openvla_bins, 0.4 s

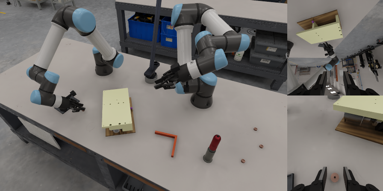R -419 74 1190, 61 24 75, 54 57 -62, 34. L 75 -58 838, -84 32 43, -14 64 -76, 34. Camera 911, -2 -72 -69

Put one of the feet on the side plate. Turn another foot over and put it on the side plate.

128 128 128 128 128 128 102 180 178 109 118 150 87 101
